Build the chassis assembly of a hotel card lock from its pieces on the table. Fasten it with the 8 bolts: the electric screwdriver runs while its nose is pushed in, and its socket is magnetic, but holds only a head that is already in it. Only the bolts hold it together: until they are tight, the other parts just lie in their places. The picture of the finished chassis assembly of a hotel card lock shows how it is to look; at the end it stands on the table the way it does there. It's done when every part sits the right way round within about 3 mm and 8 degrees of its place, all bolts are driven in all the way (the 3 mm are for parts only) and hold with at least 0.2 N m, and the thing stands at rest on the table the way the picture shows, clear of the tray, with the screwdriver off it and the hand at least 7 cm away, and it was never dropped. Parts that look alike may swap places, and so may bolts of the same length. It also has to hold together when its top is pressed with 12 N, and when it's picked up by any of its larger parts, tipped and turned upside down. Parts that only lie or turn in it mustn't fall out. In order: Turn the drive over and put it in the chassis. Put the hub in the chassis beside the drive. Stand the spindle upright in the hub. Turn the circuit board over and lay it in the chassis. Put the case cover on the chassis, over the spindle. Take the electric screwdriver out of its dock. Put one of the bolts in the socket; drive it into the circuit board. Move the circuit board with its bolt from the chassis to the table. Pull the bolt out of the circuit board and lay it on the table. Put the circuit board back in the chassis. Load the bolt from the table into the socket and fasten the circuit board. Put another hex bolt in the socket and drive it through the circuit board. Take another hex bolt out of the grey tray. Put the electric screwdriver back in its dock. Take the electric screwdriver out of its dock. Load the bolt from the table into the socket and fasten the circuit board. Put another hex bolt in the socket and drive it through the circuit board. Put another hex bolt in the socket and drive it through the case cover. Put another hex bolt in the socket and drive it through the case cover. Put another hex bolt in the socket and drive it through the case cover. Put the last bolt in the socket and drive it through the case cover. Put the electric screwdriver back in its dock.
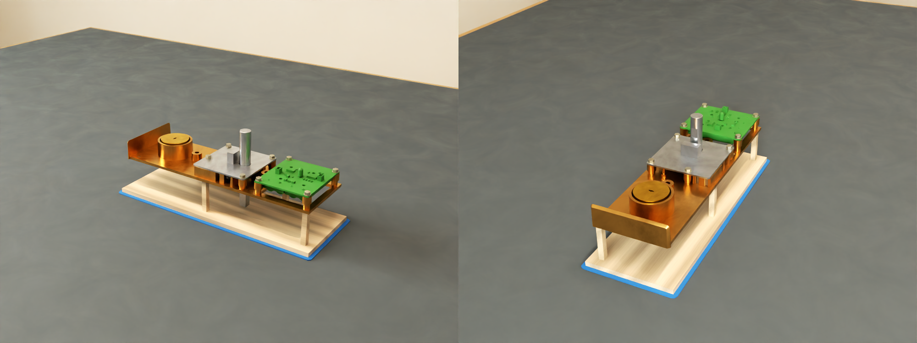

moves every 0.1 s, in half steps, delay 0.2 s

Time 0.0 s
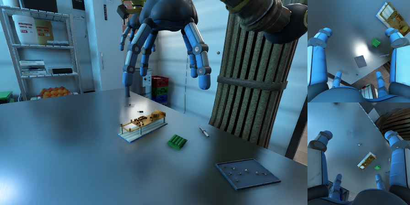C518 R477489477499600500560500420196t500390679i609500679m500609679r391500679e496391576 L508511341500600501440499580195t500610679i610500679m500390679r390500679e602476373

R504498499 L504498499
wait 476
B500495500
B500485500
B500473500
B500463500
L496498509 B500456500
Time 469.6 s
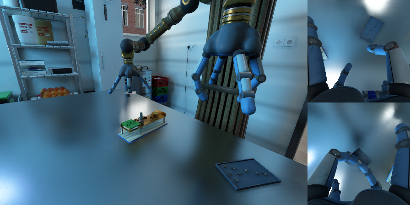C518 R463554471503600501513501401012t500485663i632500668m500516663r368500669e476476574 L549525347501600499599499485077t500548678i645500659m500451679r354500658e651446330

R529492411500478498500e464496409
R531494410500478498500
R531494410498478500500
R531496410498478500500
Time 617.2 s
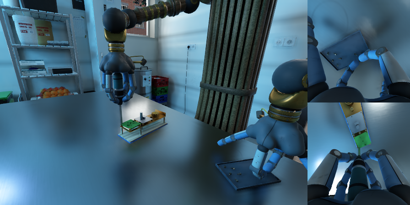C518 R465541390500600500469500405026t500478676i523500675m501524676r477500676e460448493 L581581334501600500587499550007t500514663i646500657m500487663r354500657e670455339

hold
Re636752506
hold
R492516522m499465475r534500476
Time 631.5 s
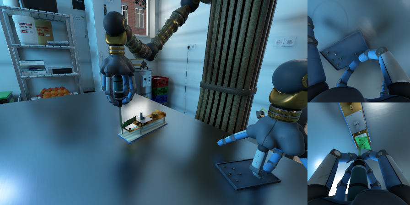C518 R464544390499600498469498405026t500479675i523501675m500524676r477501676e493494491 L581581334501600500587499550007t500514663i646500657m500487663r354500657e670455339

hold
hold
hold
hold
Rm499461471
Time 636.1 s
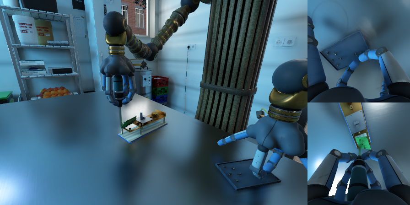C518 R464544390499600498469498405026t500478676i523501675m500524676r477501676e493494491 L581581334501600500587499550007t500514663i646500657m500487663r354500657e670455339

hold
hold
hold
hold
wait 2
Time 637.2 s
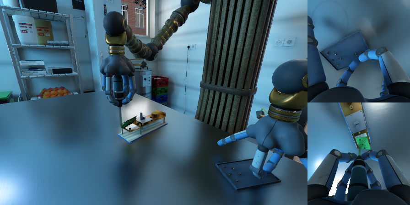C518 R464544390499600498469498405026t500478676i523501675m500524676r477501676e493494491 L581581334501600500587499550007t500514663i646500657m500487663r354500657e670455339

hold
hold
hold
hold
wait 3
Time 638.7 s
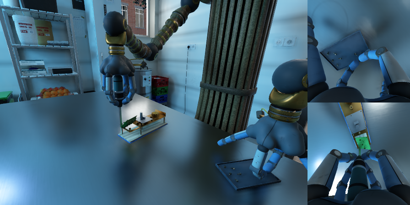C518 R464544390499600498469498405026t500478676i523501675m500524676r477501676e493494491 L581581334501600500587499550007t500514663i646500657m500487663r354500657e670455339

hold
hold
Ri468499478
hold
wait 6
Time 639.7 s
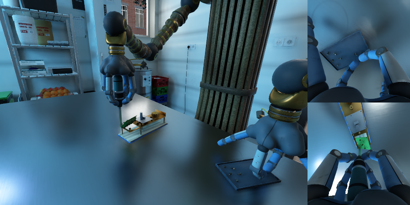C518 R464544390499600498469498405026t500478676i523501675m500524676r477501676e493494491 L581581334501600500587499550007t500514663i646500657m500487663r354500657e670455339

hold
hold
hold
hold
hold
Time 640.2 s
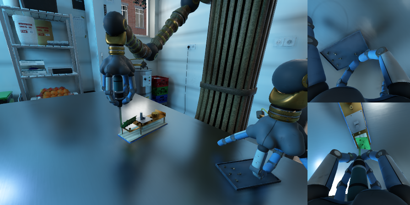C518 R464544390499600498469498405026t500478676i523501675m500524676r477501676e493494491 L581581334501600500587499550007t500514663i646500657m500487663r354500657e670455339

hold
hold
hold
hold
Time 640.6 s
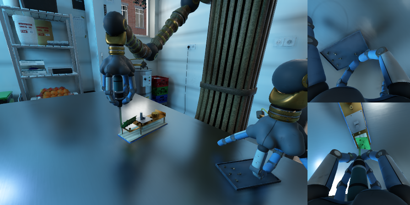C518 R464544390499600498469498405026t500478676i523501675m500524676r477501676e493494491 L581581334501600500587499550007t500514663i646500657m500487663r354500657e670455339

hold
Ri468499477m499461470
hold
hold
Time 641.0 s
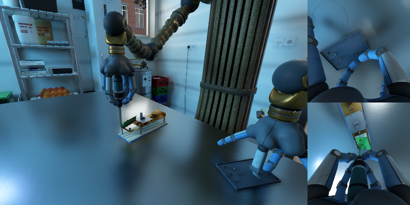C518 R464544390499600498469498405026t500478676i523501675m500524676r477501676e493494491 L581581334501600500587499550007t500514663i646500657m500487663r354500657e670455339

hold
hold
hold
hold
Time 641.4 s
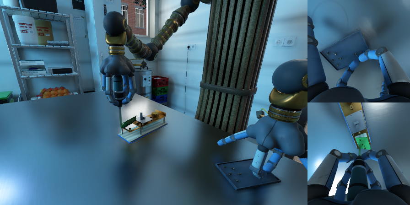C518 R464544390499600498469498405026t500478676i523501675m501524676r477501676e493494491 L581581334501600500587499550007t500514663i646500657m500487663r354500657e670455339

hold
hold
hold
hold
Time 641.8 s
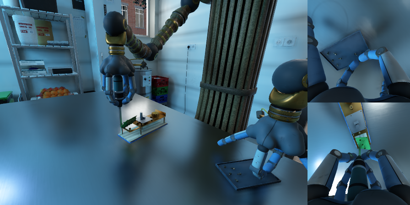C518 R464544390499600498469498405026t500478676i523501675m501524676r477501676e493494491 L581581334501600500587499550007t500514663i646500657m500487663r354500657e670455339

hold
hold
hold
hold
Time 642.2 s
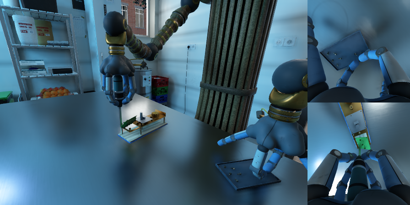C518 R464544390499600498469498405026t500478676i523501675m501524676r477501676e493494491 L581581334501600500587499550007t500514663i646500657m500487663r354500657e670455339

hold
hold
hold
hold
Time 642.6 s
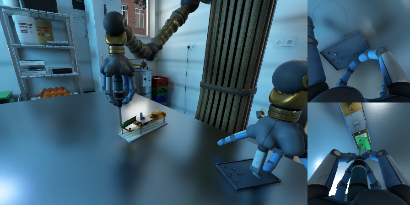C518 R464544390499600498469498405026t500478676i523501675m501524676r477501676e493494491 L581581334501600500587499550007t500514663i646500657m500487663r354500657e670455339

Ri468500477
hold
hold
hold
hold
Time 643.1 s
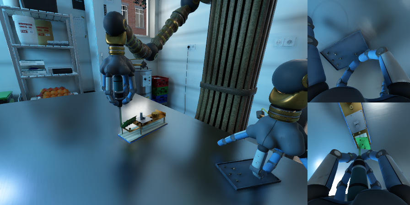C518 R464544390499600498469498405026t500478676i523501675m501524676r477501676e493494491 L581581334501600500587499550007t500514663i646500657m500487663r354500657e670455339

hold
hold
hold
hold
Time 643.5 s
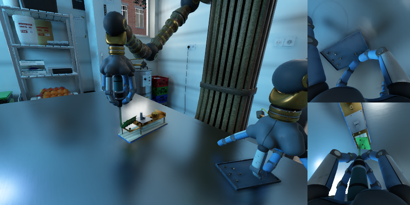C518 R464544390499600498469498405026t500478676i523501675m501524676r477501676e493494491 L581581334501600500587499550007t500514663i646500657m500487663r354500657e670455339

hold
hold
hold
hold
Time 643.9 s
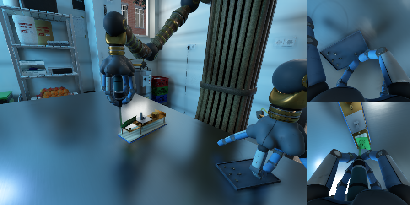C518 R464544390499600498469498405026t500478676i523501675m501524676r477501676e493494491 L581581334501600500587499550007t500514663i646500657m500487663r354500657e670455339

hold
hold
hold
hold
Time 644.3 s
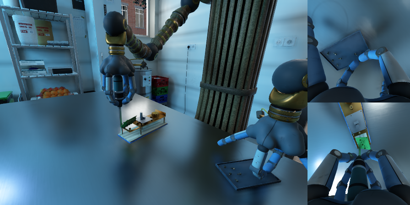C518 R464544390499600498469498405026t500478676i523501675m501524676r477501676e493494491 L581581334501600500587499550007t500514663i646500657m500487663r354500657e670455339

hold
hold
hold
hold
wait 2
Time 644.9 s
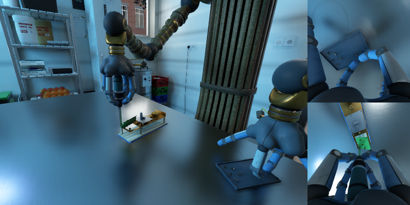C518 R464544390499600498469498405026t500478676i523501675m501524676r477501676e493494491 L581581334501600500587499550007t500514663i646500657m500487663r354500657e670455339

hold
hold
hold
hold
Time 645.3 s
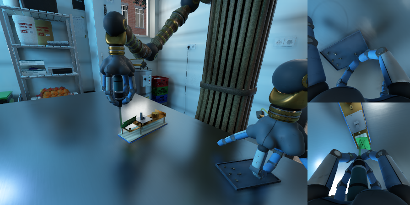C518 R464544390499600498469498405026t500478676i523501675m501524676r477501676e493494491 L581581334501600500587499550007t500514663i646500657m500487663r354500657e670455339

hold
hold
hold
hold
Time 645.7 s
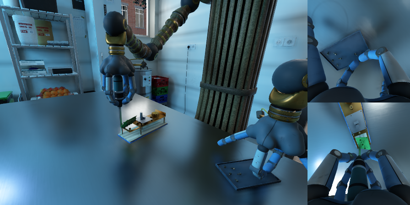C518 R464544390499600498469498405026t500478676i523501675m501524676r477501676e493494491 L581581334501600500587499550007t500514663i646500657m500487663r354500657e670455339

hold
hold
hold
hold
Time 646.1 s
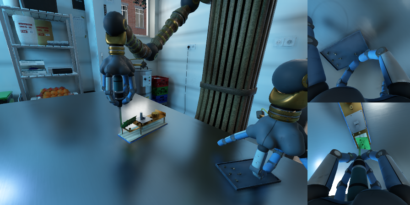C518 R464544390499600498469498405026t500478676i523501675m501524676r477501676e493494491 L581581334501600500587499550007t500514663i646500657m500487663r354500657e670455339

hold
hold
hold
hold
hold
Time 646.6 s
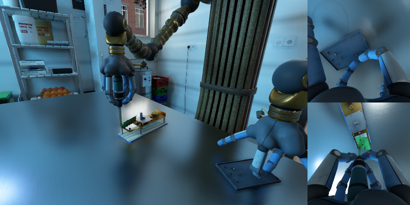C518 R464544390499600498469498405026t500478676i523501675m501524676r477501676e493494491 L581581334501600500587499550007t500514663i646500657m500487663r354500657e670455339

hold
hold
hold
hold
hold
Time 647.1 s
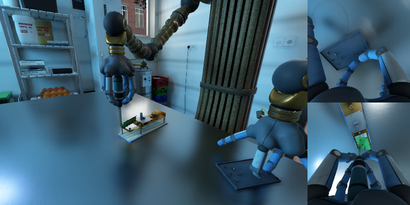C518 R464544390499600498469498405026t500478676i523501675m501524676r477501676e493494491 L581581334501600500587499550007t500514663i646500657m500487663r354500657e670455339

hold
R503506506
R503504506
R503502507
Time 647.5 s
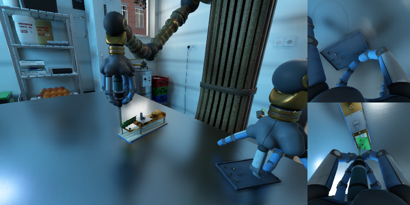C518 R464544390499600499469498405026t500478676i523501675m500524676r477501676e493494491 L581581334501600500587499550007t500514663i646500657m500487663r354500657e670455339

R502500508
hold
R503502507
R503502507
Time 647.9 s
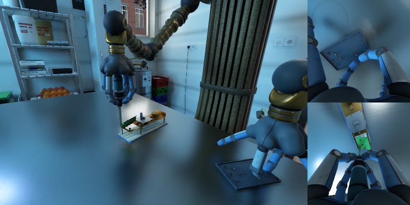C518 R464543390499600499469498405026t500478676i523501675m501524676r477501676e493494491 L581581334501600500587499550007t500514663i646500657m500487663r354500657e670455339

hold
hold
hold
hold
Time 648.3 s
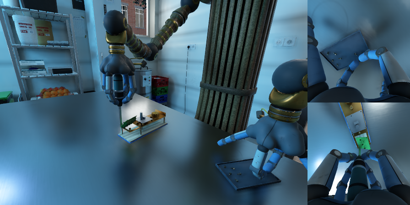C518 R464543390499600499469498405026t500478676i523501675m500524676r477501676e493494491 L581581334501600500587499550007t500514663i646500657m500487663r354500657e670455339

hold
hold
hold
hold
hold
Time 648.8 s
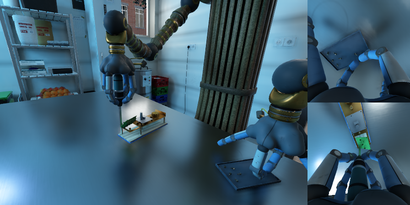C518 R464543390499600499469498405026t500478676i523501675m500524676r477501676e493494491 L581581334501600500587499550007t500514663i646500657m500487663r354500657e670455339

hold
hold
hold
hold
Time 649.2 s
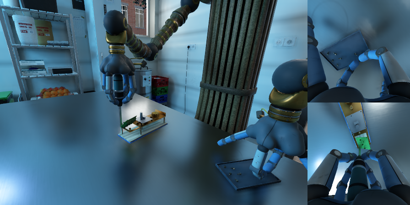C518 R464543390499600499469498405026t500478676i523501675m500524676r477501676e493494491 L581581334501600500587499550007t500514663i646500657m500487663r354500657e670455339

hold
hold
hold
hold
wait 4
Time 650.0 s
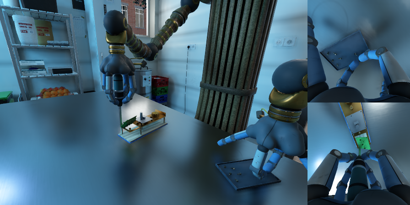C518 R464543390499600499469498405026t500478676i523501675m500524676r477501676e493494491 L581581334501600500587499550007t500514663i646500657m500487663r354500657e670455339

hold
hold
hold
hold
hold
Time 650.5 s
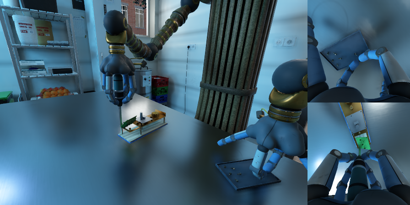C518 R464543390499600499469498405026t500478676i523501675m500524676r477501676e493494491 L581581334501600500587499550007t500514663i646500657m500487663r354500657e670455339

hold
hold
hold
hold
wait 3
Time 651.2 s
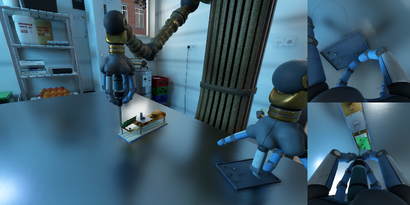C518 R464543390499600499469498405026t500478676i523501675m500524676r477501676e493494491 L581581334501600500587499550007t500514663i646500657m500487663r354500657e670455339

Rr534500476
hold
hold
hold
hold
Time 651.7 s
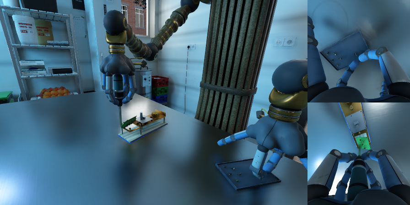C518 R464543390499600499469498405026t500478676i523501675m500524676r477501676e493494491 L581581334501600500587499550007t500514663i646500657m500487663r354500657e670455339

hold
hold
hold
hold
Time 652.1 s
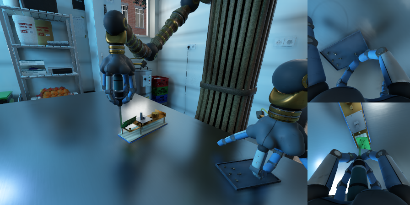C518 R464543390499600499469498405026t500478676i523501675m500524676r477501676e493494491 L581581334501600500587499550007t500514663i646500657m500487663r354500657e670455339

hold
hold
hold
Rr534501476
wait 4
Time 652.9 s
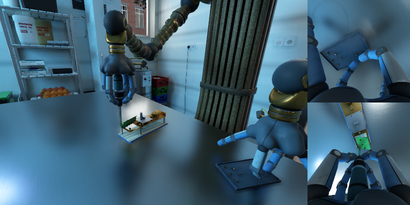C518 R464543390499600499469498405026t500478676i523501675m500524676r477501676e493494491 L581581334501600500587499550007t500514663i646500657m500487663r354500657e670455339

hold
hold
hold
hold
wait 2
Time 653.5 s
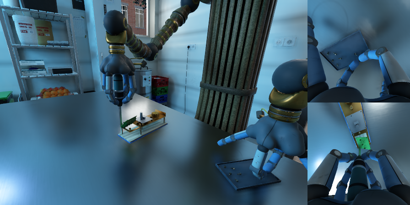C518 R464543390499600499469498405026t500478676i523501675m500524676r477501676e493494491 L581581334501600500587499550007t500514663i646500657m500487663r354500657e670455339

hold
hold
hold
hold
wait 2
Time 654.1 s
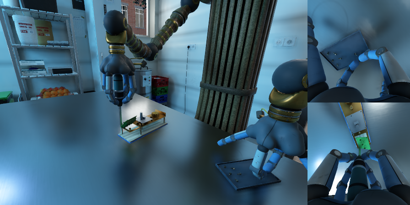C518 R464543390499600499469498405026t500478676i523501675m500524676r477501676e493494491 L581581334501600500587499550007t500514663i646500657m500487663r354500657e670455339

hold
hold
hold
hold
hold
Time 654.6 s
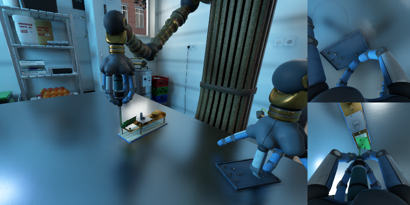C518 R464543390499600499469498405026t500478676i523501675m500524676r477501676e493494491 L581581334501600500587499550007t500514663i646500657m500487663r354500657e670455339

hold
hold
Rt500516490
hold
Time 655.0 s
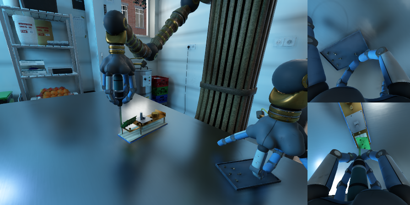C518 R464543390499600499469498405026t500478676i523501675m500524676r477501676e493494491 L581581334501600500587499550007t500514663i646500657m500487663r354500657e670455339

hold
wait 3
R501502506
hold
R501502504
